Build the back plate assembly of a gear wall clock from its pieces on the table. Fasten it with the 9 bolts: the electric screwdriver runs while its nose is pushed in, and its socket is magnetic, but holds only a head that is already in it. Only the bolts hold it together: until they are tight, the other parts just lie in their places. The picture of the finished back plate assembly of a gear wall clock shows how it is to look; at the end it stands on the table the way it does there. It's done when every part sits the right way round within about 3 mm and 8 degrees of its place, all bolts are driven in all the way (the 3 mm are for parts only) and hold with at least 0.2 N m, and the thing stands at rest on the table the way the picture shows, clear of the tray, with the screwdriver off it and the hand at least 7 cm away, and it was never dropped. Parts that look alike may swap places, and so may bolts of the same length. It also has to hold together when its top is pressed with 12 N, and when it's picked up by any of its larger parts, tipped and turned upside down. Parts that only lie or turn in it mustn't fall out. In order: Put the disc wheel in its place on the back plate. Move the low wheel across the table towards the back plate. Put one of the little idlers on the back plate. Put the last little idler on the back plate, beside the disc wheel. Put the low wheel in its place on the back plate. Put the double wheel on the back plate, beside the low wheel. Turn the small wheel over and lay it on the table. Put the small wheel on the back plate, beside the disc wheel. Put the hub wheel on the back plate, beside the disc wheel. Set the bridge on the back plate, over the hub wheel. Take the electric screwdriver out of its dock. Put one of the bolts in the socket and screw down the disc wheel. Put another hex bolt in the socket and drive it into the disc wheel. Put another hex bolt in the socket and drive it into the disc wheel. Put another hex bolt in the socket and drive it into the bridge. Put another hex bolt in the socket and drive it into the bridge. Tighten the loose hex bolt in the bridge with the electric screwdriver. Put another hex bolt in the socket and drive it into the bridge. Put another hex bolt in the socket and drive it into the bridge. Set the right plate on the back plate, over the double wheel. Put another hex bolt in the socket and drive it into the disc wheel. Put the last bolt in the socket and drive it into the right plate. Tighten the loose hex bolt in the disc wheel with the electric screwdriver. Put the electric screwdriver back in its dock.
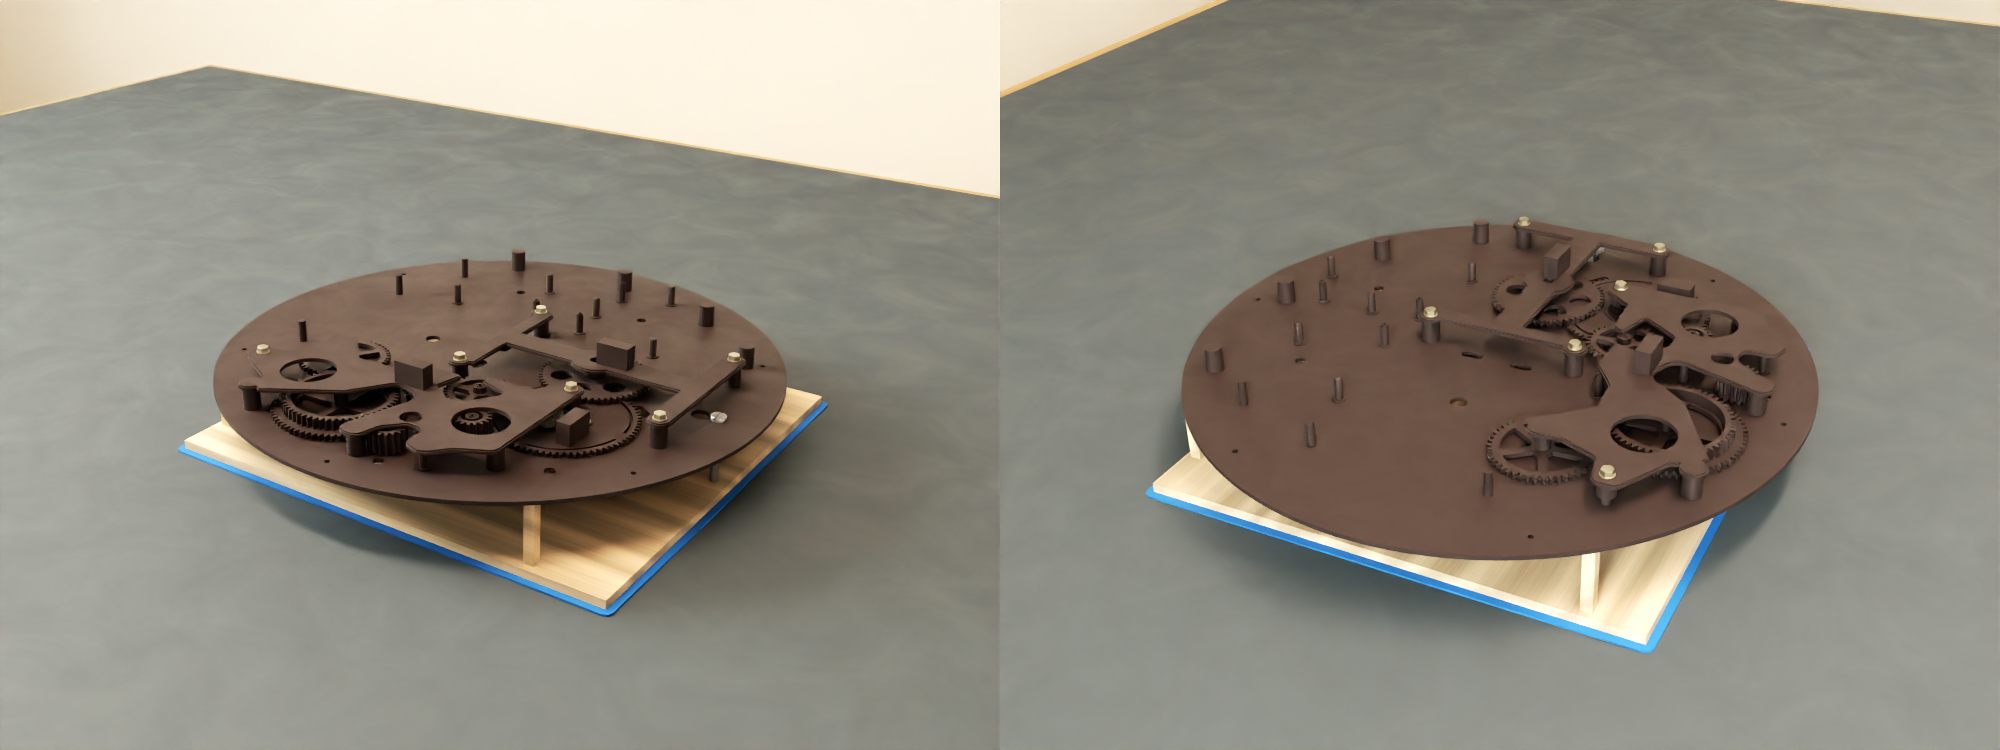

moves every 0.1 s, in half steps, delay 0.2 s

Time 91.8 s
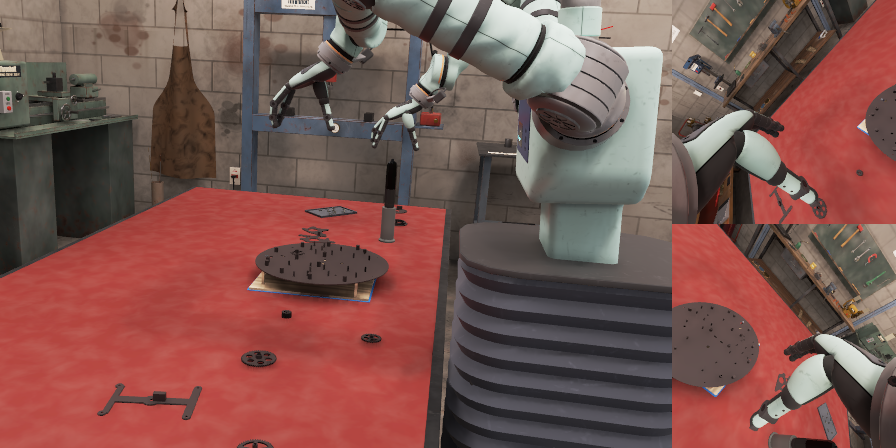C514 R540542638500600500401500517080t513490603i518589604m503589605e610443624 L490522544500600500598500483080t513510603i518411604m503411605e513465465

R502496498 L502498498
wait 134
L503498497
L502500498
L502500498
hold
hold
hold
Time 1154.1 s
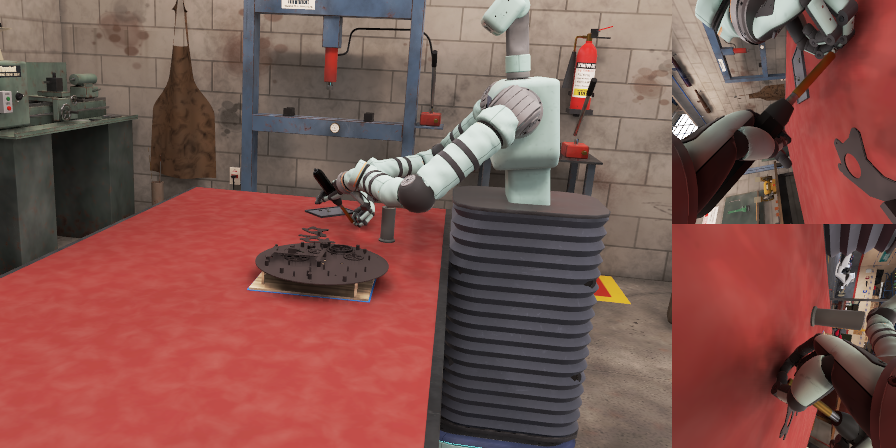C514 R521617736438575478545511411000t515535589i516545591m506538552e597570804 L494598722427567512500519402000t515442596i518438606m504469601e555568627

L506500501
L504498501
Rt502513491 L507498503
L507500503
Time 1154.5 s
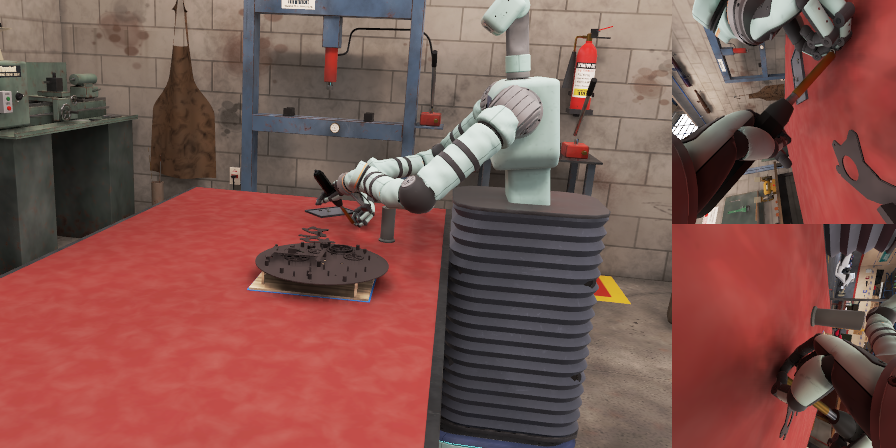C514 R521618736438575478545511411000t515535589i516545591m506538552e597570804 L495599722427567512500519402000t515442596i518438606m504469601e555568627

L507502503
L507504503
L509504503
L511504502
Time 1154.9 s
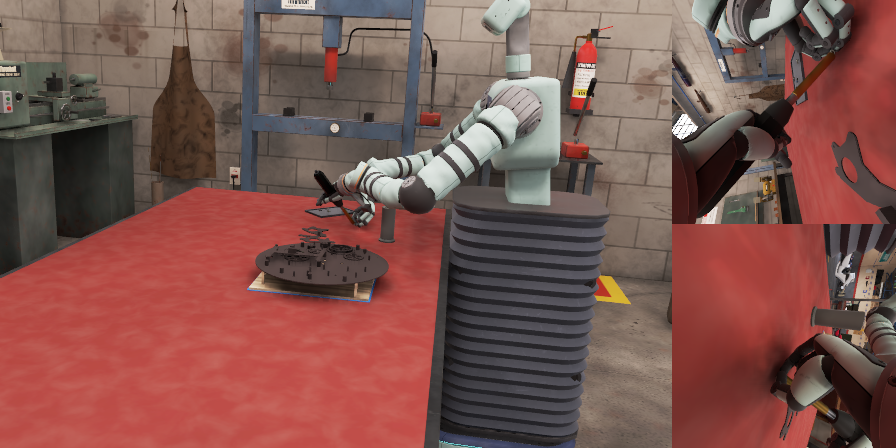C514 R521618736438575478545511411000t516535590i516545591m506538552e597570804 L495600723427567513500519402000t514442596i518438606m504469601e556569628

L511504504t504478481
R500500498 L509502505
R500500498500500502500 L507500505
L507500505t504479482
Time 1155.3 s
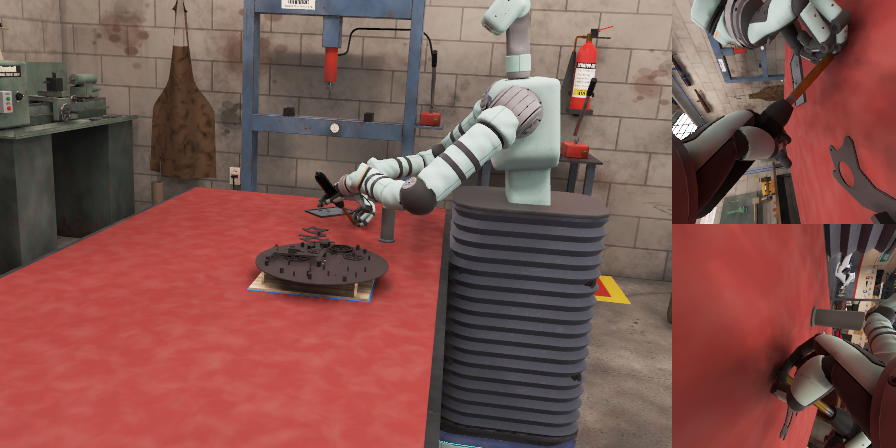C514 R521618736438575478545511411000t516535589i516545591m506538552e597570804 L496600723427568513500519402000t515442596i518438606m504469601e556569628

Rt501512492 L507500505
L507500503
Ri502490495 L507498503
hold
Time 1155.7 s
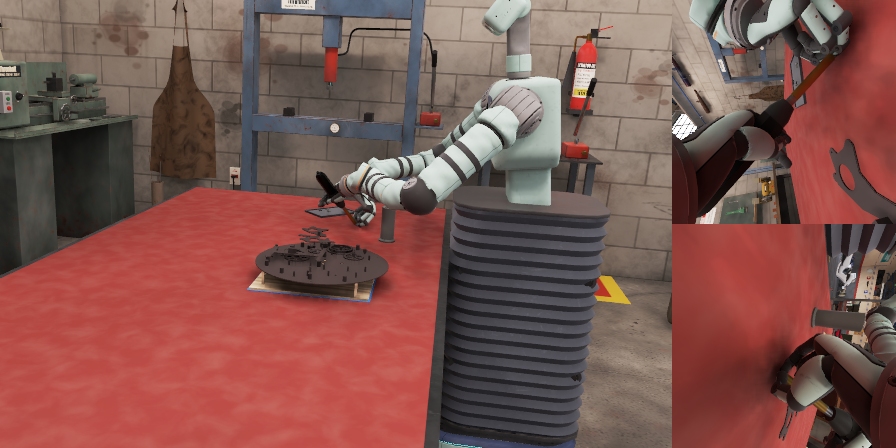C514 R522618737437575478545512411000t515535589i516545590m506538552e597570804 L497600724427568513500519402000t515442595i518438606m504469601e556569629

hold
Lt504479483
hold
hold
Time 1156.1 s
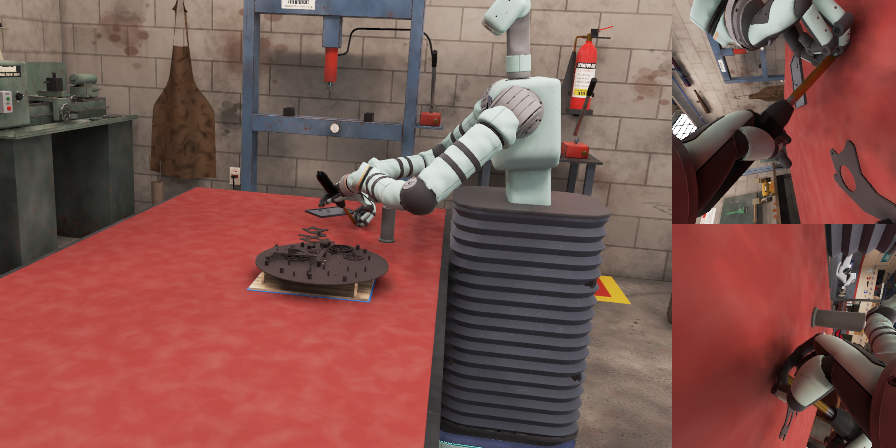C514 R522618737437575478545512411000t515535589i516545590m506538552e597570804 L497600724427568513500519402000t515442595i518438606m504469601e556570629

hold
hold
Lt504478482
hold
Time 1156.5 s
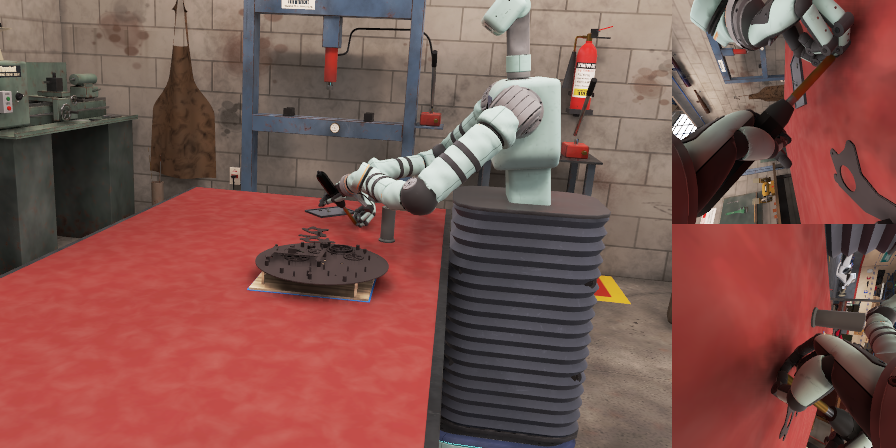C514 R522618737437575478545512411000t515535589i516545590m506538552e597570804 L497600724427568513500519402000t514442596i518438606m504469601e556570629

Rt501508495i501494497
Rt500502499i500498499 L502498500
Rt500499500i500501500 L502498498
Rt500498500 L502498498
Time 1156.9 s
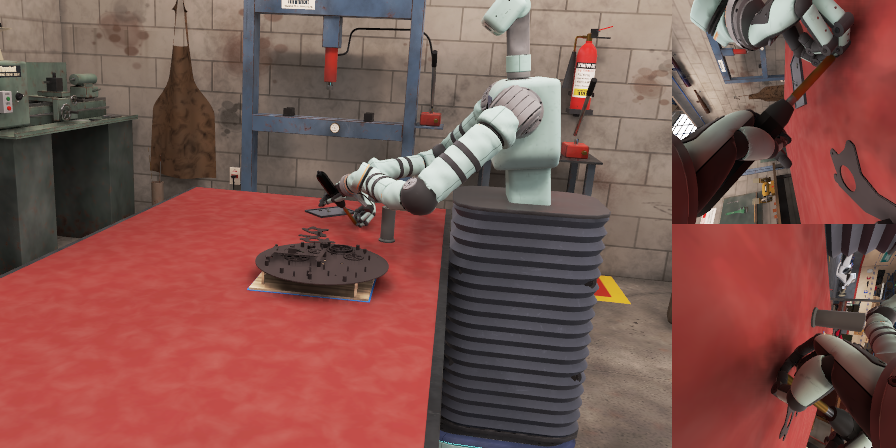C514 R522618737437575478545512411000t515535589i516545590m506538552e597570804 L497600724427568513500519402000t514442596i518438606m504469601e556569629

Rt500498500i500502500
L502498498
Rt500499500i500503501 L500496498
Ri499503502 L495490495
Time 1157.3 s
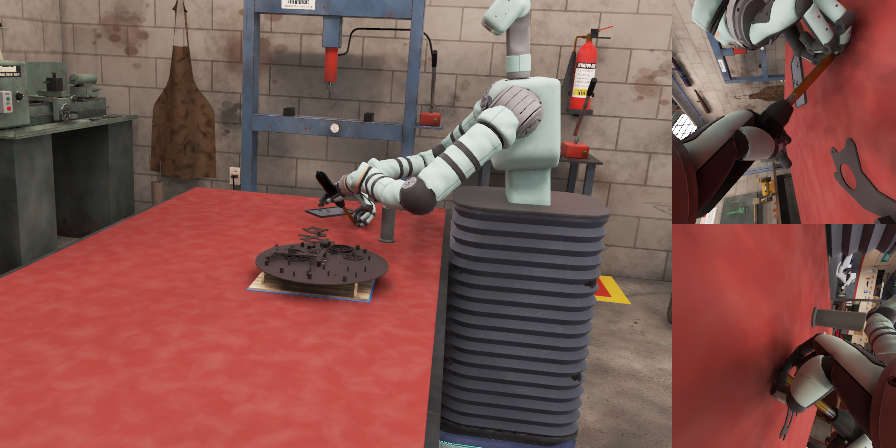C514 R521618737437575478545511411000t516533589i516546589m506538552e597570804 L497600724427567513500519402000t514442596i518438606m504469601e556569628

L492482491
Ri499503502 L488478488
L486476486
Ri499502502 L485478484
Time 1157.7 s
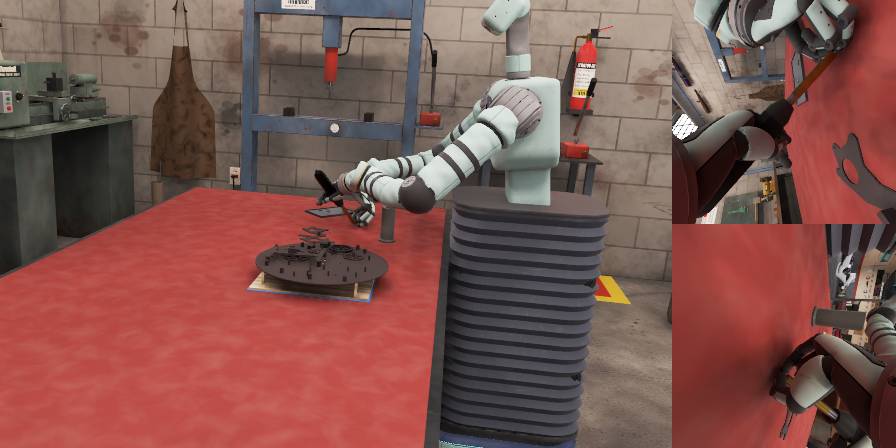C514 R521618737437575478545511411000t516532589i516547589m506538552e597570804 L495598722427567513500519402000t515442596i518438606m504469601e555567627

Ri499502502 L486478486
L488482490
L490488491
L495490495
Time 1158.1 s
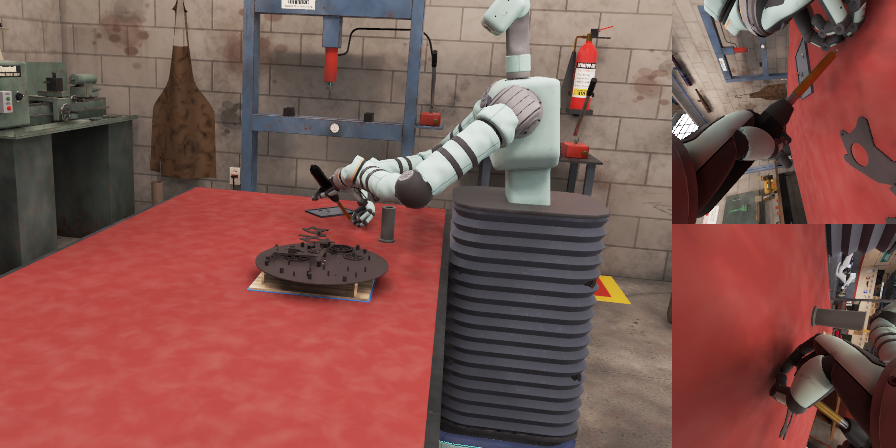C514 R521618736437575478545511411000t516532589i516548590m506538552e597570804 L491594720427567512500519402000t515442596i518438606m504469601e552564625

hold
hold
hold
hold
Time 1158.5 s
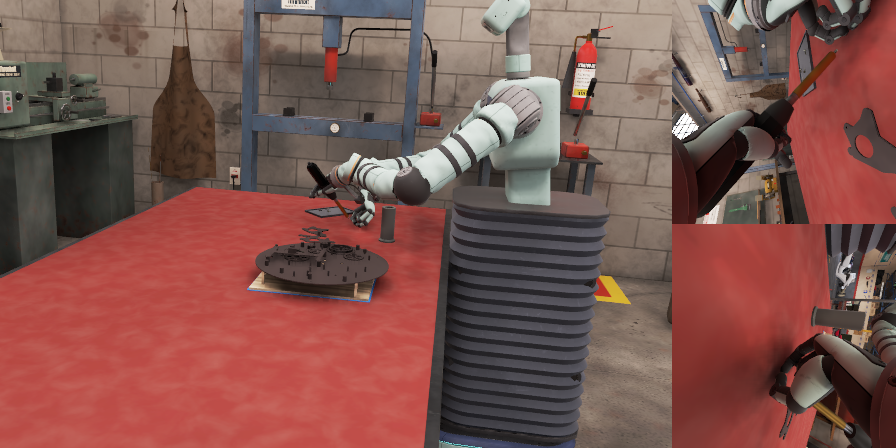C514 R521618736437575478545511411000t516532589i516548590m506538552e597570804 L490593719427567512500519402000t515442596i518438606m504469601e552563624

hold
hold
hold
hold
hold
Ri500503502
hold
hold
hold
Ri499502502
hold
hold
hold
hold
hold
hold
hold
hold
Ri500503501
hold
hold
hold
Ri499502501
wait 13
Ri500502502
L502494498
L497486492
R502496498500502500500t500499501i499503502 L493474481i499509498
R502484498500510498500t500499500 L493464461496496501500
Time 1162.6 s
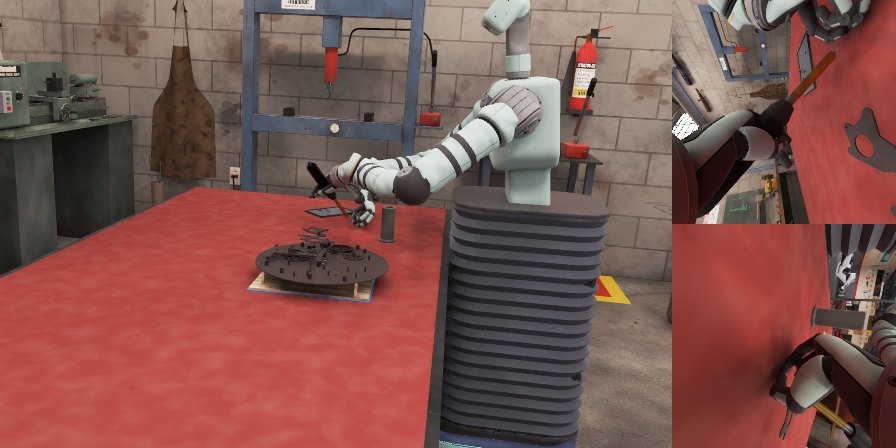C514 R521618736437575478545511411000t516532589i516548590m506538552e597570804 L489592718427567512500519402000t515442596i518438606m504469601e551562624

R502468498497518494500 L497460444492494503500
R502464498494532491500t499498501i500500499m500499504 L498458427491490508500i500508499
R500466498494544489500t499498501i500500499m500498506 L498456415489488508500t505478482
R501470504494548487500t499497502m500499507 L501458409487486508500
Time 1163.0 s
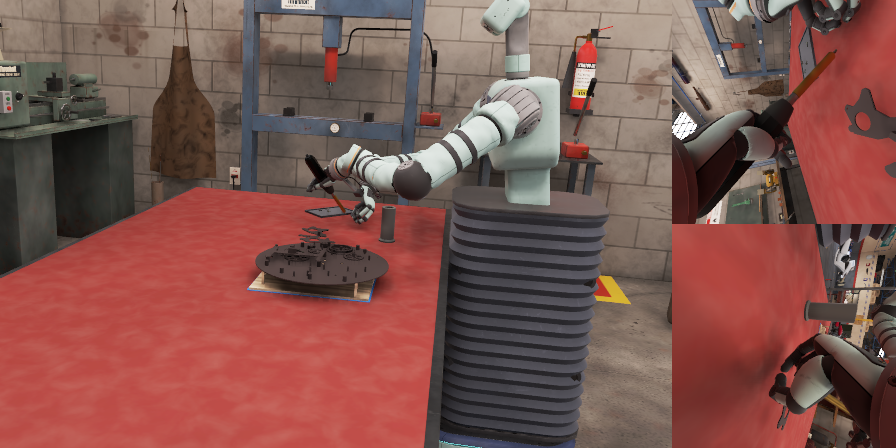C514 R521613736438577486531507405000t515531589i515550592m506537553e598569806 L488584706424565506504514401000t514442596i517438605m504469601e552557614

R500472510492548487500t500498501m499500505 L503458406486484511500
R497478517492550487500i500500501m499501504 L503462410486484511500
R495486521491550485500m500500502 L504466412485484509500
R494492523491550485500m500500502 L505472408485486509500
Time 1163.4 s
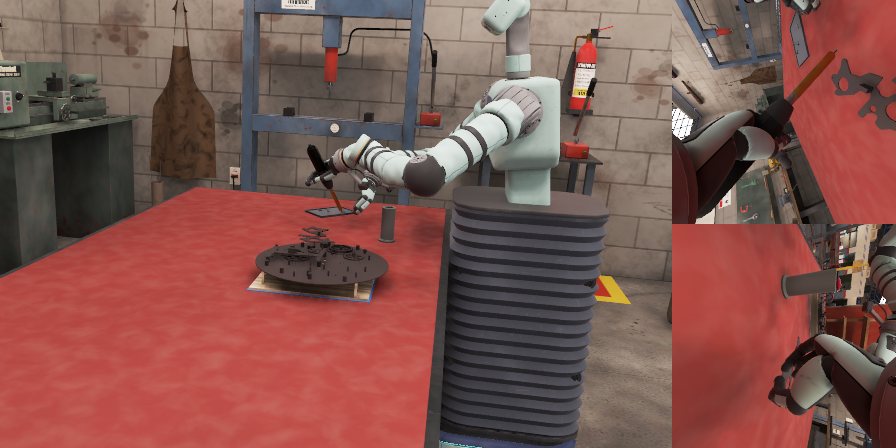C514 R521608739444583503495501400002t515528590i515551591m505536561e601570806 L488576686419559492514505401000t515442596i518438605m504469601e556551601

R496494523492548487500 L506478404485486509500
R498494523494548487500 L507480406486484511500
R498496525494550487500 L507482410486484511500
R496496525494550487500 L508482412488484510500
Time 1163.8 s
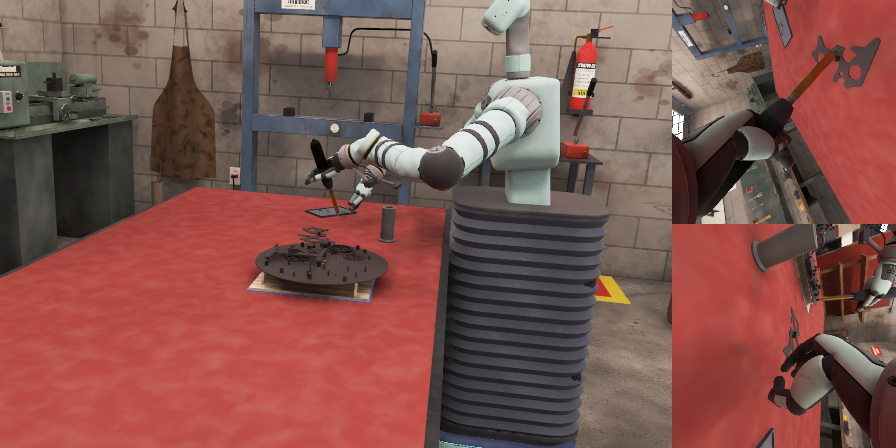C514 R520607745458589517459497409002t515528590i515551592m505536562e604574803 L489571665417551477524496403000t515442596i518438605m504469601e564545588

R494496525494550487500 L507482410488484510500
R496496525494550487500 L509482409485484509500
R498496525494548487500 L511484407485484509500
R496496525494548487500e494518463 L511486409486484511500
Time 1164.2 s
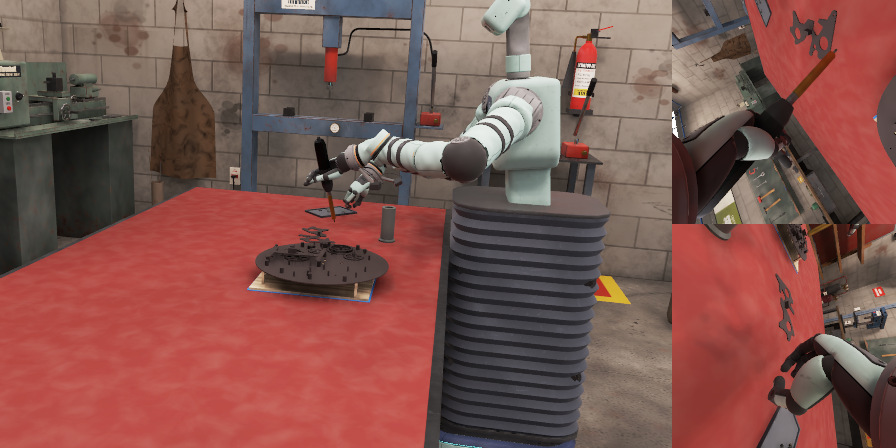C514 R519607751476594524427499431002t515528590i515551592m505536562e604579798 L490568645417542463535489407000t515442596i518438605m504469601e574537579

R496496525492548487500 L509488409486484511500t504478482e540458473
R496496525493550493500 L509488407486484511500
R496498527494550499500 L509488409486484511500
R497498529492550501500 L510490413485484509500
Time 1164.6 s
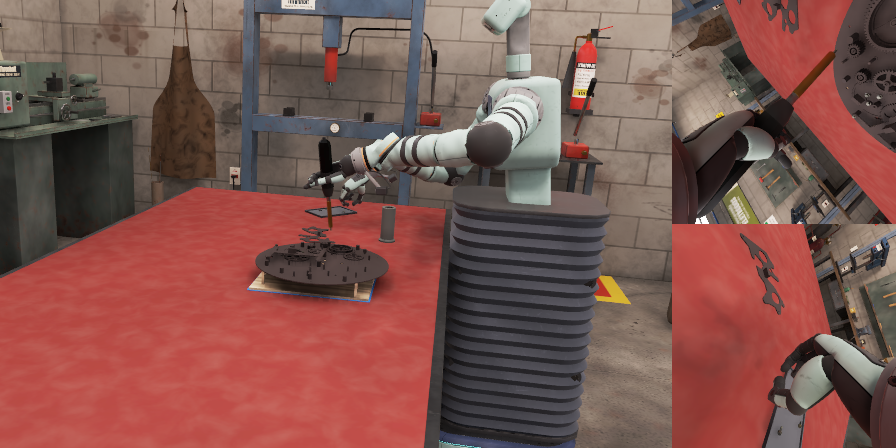C514 R518606756493597524407503463002t515528590i515551592m505536562e604582790 L492566624419531451546483413000t515442596i518438605m504469601e584527572

R496498527492550503500 L507490420487486508500
R496496527495550505500 L505490430489486508500
R498494527495550505500 L506490436489488508500
R498496527495550505500 L503494443493492505500
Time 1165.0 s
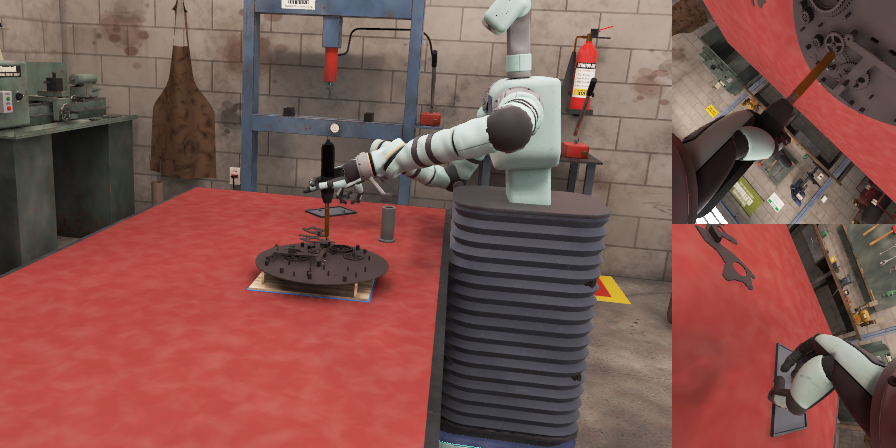C514 R517606762500598520400500501002t515528590i515551592m505536562e605586782 L493564606423520440556478420000t515442596i518438605m504469601e590520569

R498498527495550505500e492510463 L502500449496494503500e510480498
R498498527493550505500e487502480 L501508459
R499496529493552505500e481494495 L501514469
R499498531495550505500e478490502 L501514484
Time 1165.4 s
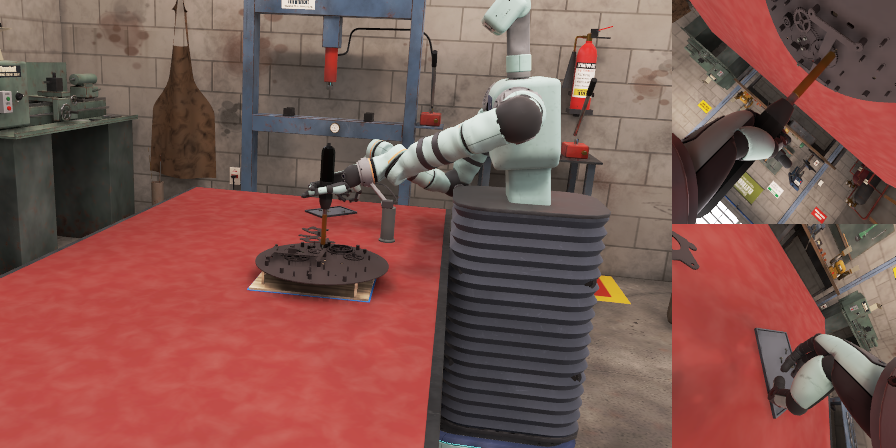C514 R516606768503599514408497539002t515528590i515551592m505536562e603587775 L493565594425516436560476423000t515442596i518438605m504469601e593516568

R497500529495550505500e476490502 L503514495
R496502527493550505500e475490498 L504506499
R498506525493550505500e477490494
R502514522495550505500e479490493
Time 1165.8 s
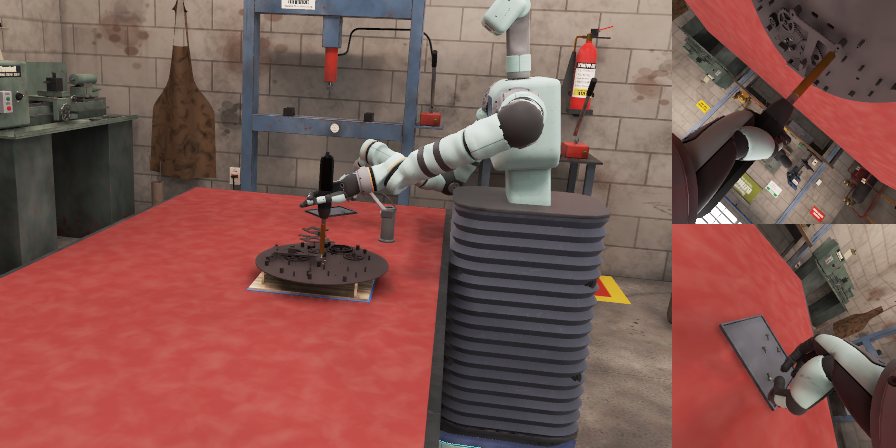C514 R515607774503600507430497571002t515528590i515551592m505536562e599586775 L493569591425516436560476424000t515442596i518438605m504469601e594519568

R503520518495550505500e480490491
R504522512495542505500
R503520506494532503500
R502512502496518503500
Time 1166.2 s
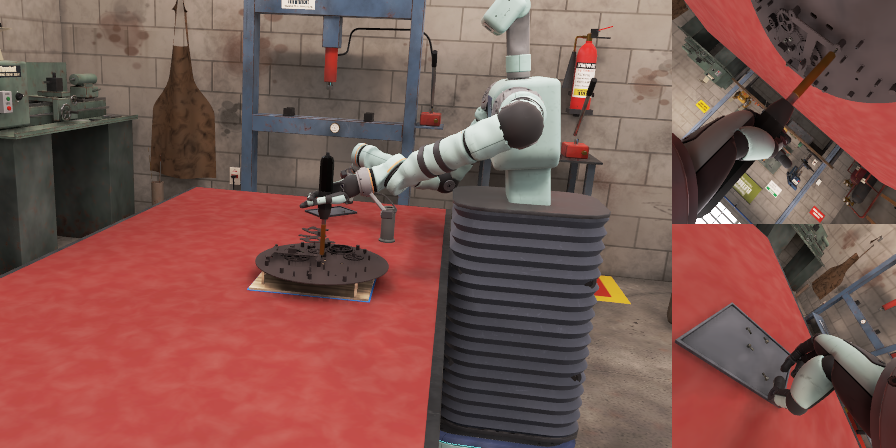C514 R515611777501600502460499592002t515528590i515551592m505536562e595584773 L493569591425516436560476424000t515442596i518438605m504469601e594519568

hold
hold
R502496502500500500500
hold
hold
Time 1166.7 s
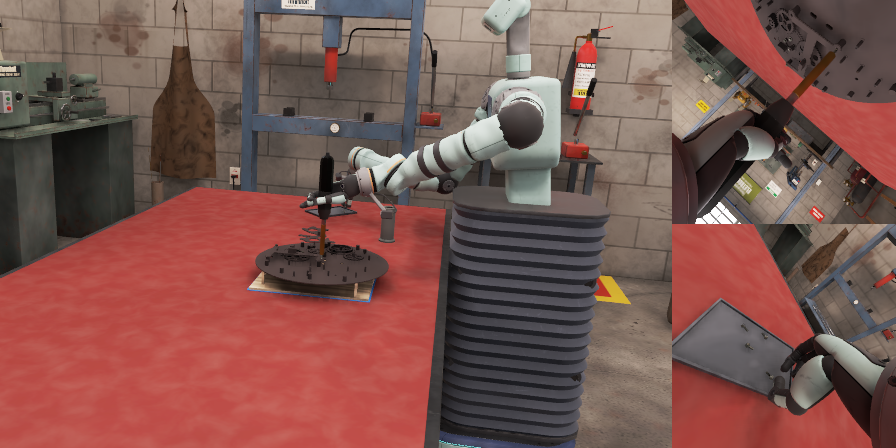C514 R515613778501600500468500595002t515528590i515551592m505536562e595584770 L493569591425516436560476424000t515442596i518438605m504469601e594519568

hold
hold
R502498502 Lt503478482
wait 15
Li499509499
hold
hold
Lt504478481
hold
hold
Lt504479482
Li500510498
hold
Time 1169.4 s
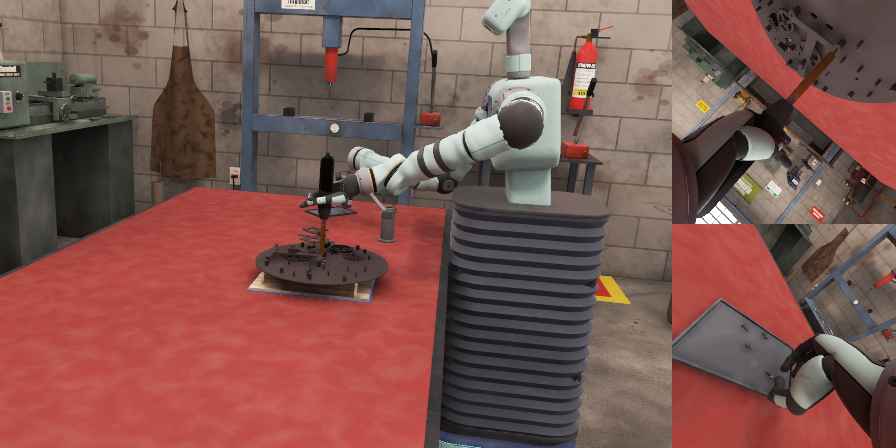C514 R515613777501600500468500595002t515528590i515551592m505536562e595584770 L493569591425516436560476424000t515442596i517438606m504469601e594519568

hold
Li500509499
Lt504479483
hold
hold
hold
Lt504478482
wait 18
L502498502
L498500502
L496500503
L500500502
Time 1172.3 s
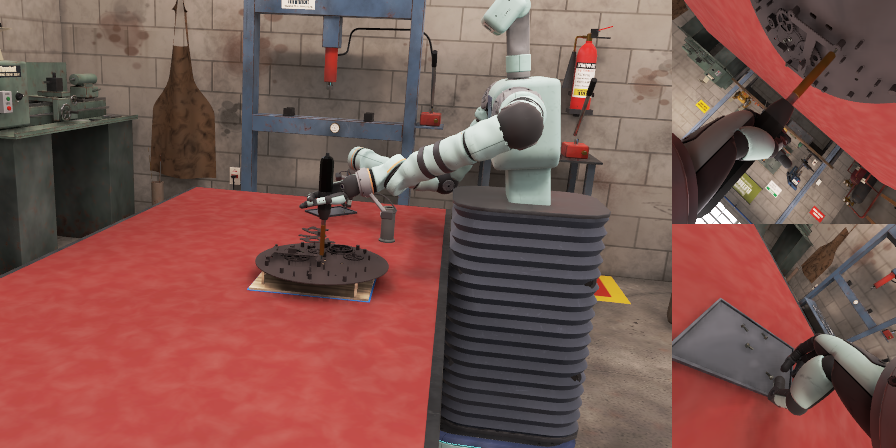C514 R515613777501600500468500595002t515528590i515551592m505536562e595584770 L492569591425516436560476424000t515442596i517438606m504469601e594520568

L502498502
L501498504
L501498504
L502500502
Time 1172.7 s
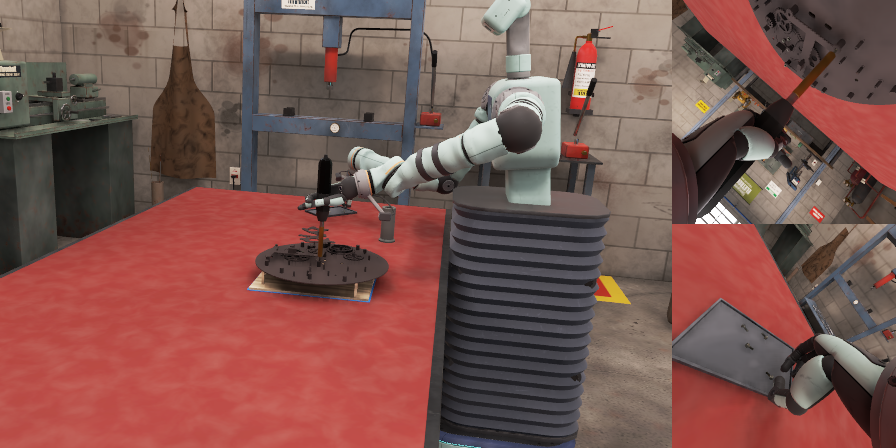C514 R515613777501600500468500595002t515528590i515551592m505536562e595584770 L491570592425516436560476424000t515442596i517438606m504469601e593522568

Lt503478482
hold
L504496501
hold
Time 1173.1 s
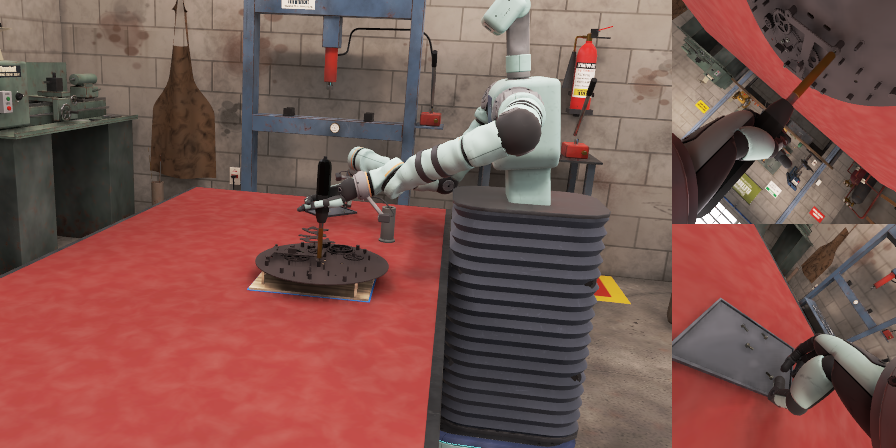C514 R515613777501600500468500595002t515528590i515551592m505536562e595584770 L491571592425516436560476424000t514442596i517438606m504469601e593522568

hold
hold
hold
hold
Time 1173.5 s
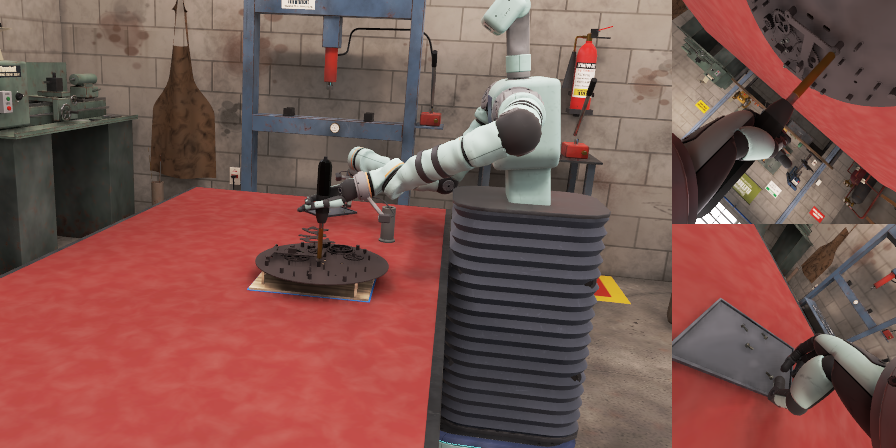C514 R515613777501600500468500595002t515528590i515551592m505536562e595584770 L491571592425516436560476424000t514442596i517438606m504469601e593523568

hold
hold
hold
hold
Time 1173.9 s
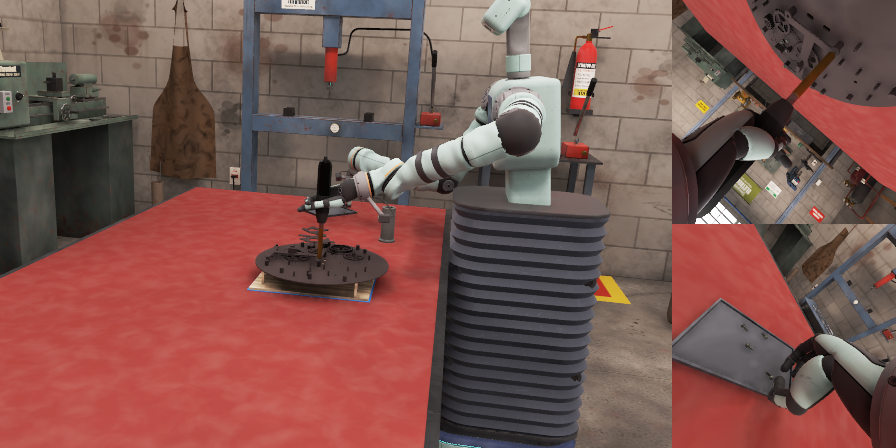C514 R515613777501600500468500595002t515528590i515551592m505536562e595584770 L491571592425516436560476424000t514442596i517438606m504469601e593523568

hold
hold
hold
Lt504478482
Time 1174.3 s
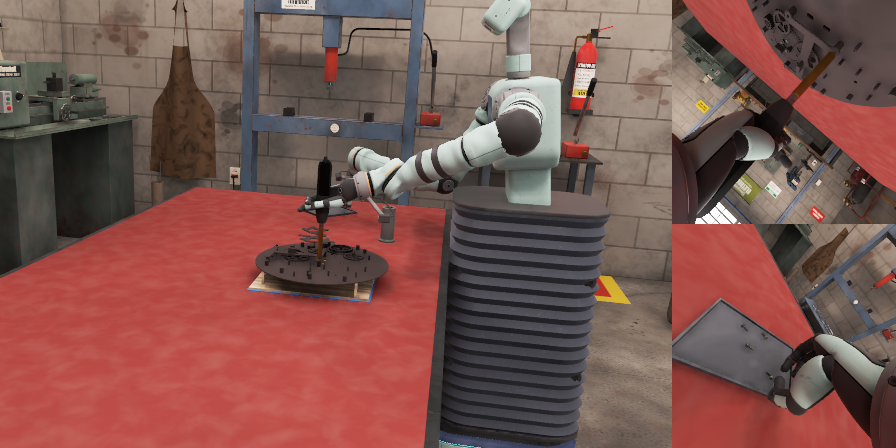C514 R515613777501600500468500595002t515528590i515551592m505536562e595584770 L491571592425516436560476424000t514442596i517438606m504469601e593523568

hold
hold
hold
hold
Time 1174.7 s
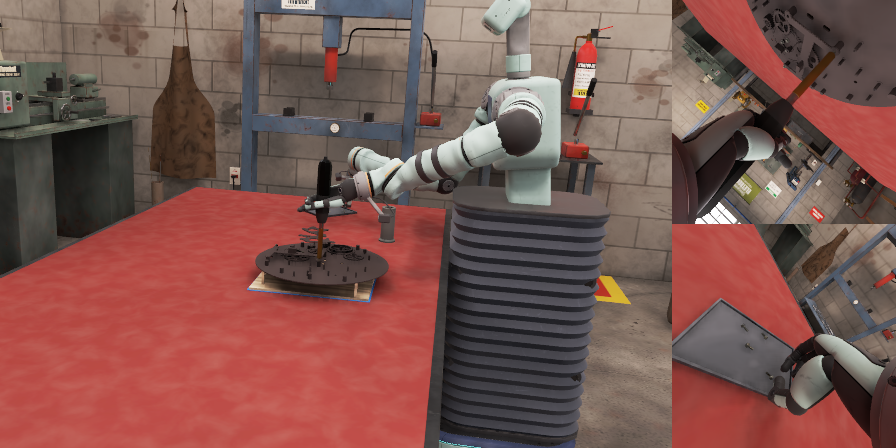C514 R515613777501600500468500595002t515528590i515551592m505536562e595584770 L491571592425516436560476424000t515442596i517438606m504469601e593523568

hold
hold
hold
hold
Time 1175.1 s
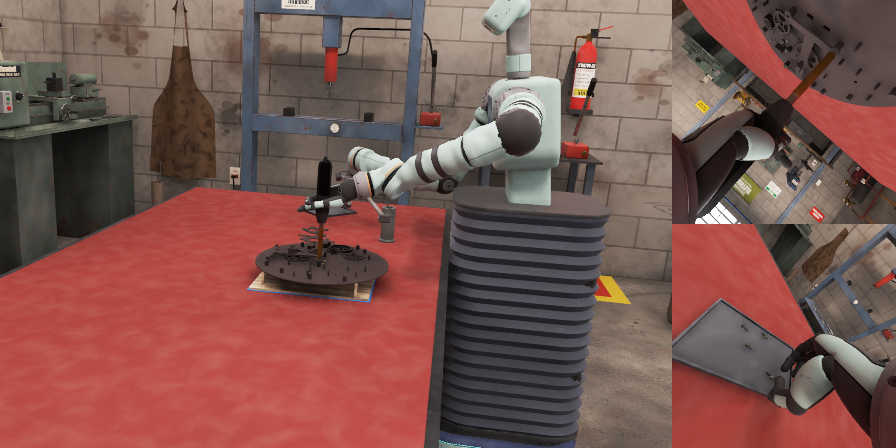C514 R515613777501600500468500595002t515528590i515551592m505536562e595584770 L491571592425516436560476424000t515442596i517438606m504469601e593523568

hold
hold
hold
hold
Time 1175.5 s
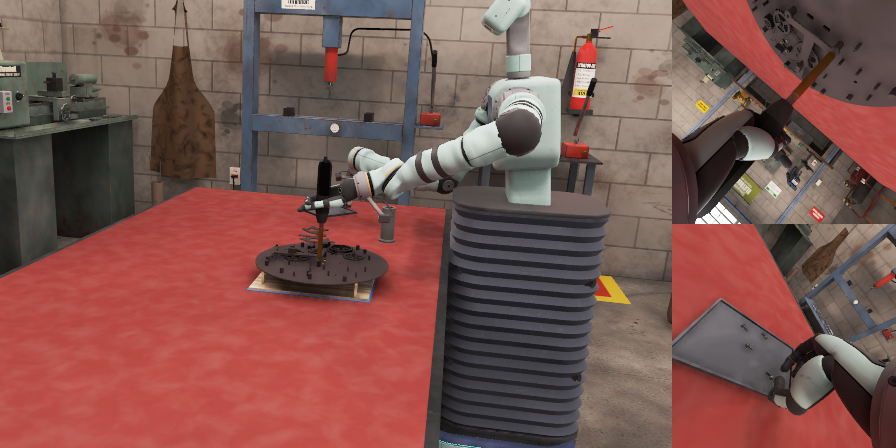C514 R515613777501600500468500595002t515528590i515551592m505536562e595584770 L491571592425516436560476424000t515442596i517438606m504469601e593523568

hold
hold
hold
hold
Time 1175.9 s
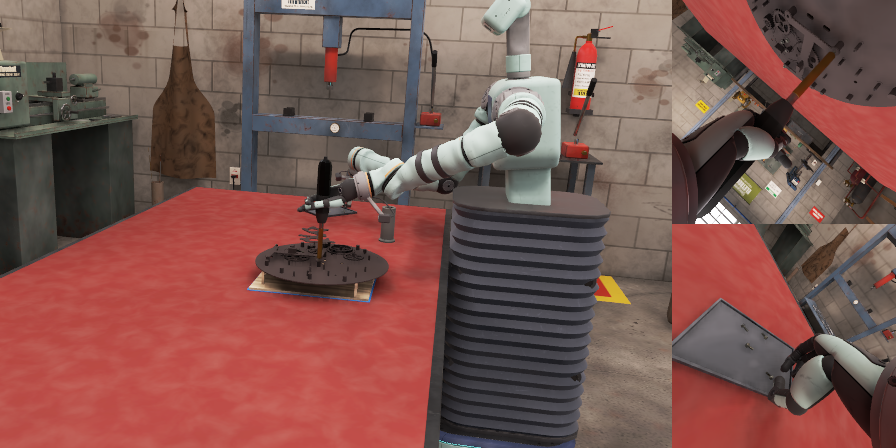C514 R515613777501600500468500595002t515528590i515551592m505536562e595584770 L491571592425516436560476424000t515442596i517438606m504469601e593523568

hold
hold
L503494504
hold
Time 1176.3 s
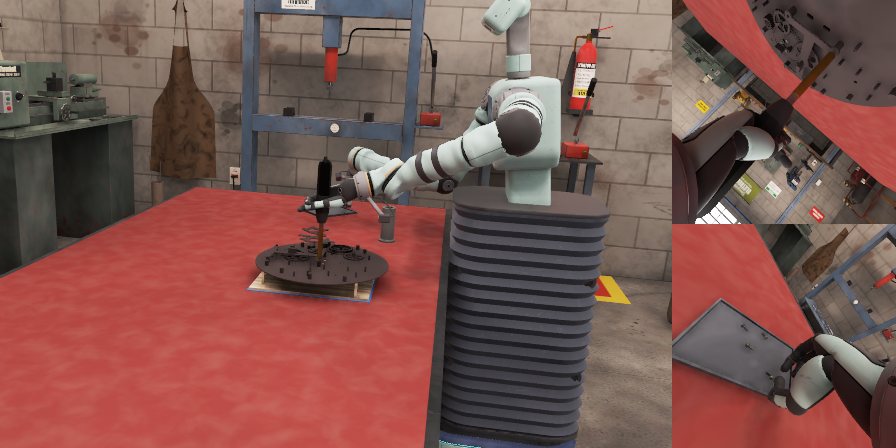C514 R515613777501600500468500595002t515528590i515551592m505536562e595584770 L491571592425516436560476424000t515442596i517438606m504469601e593523568

L505496503
hold
L502498502
hold
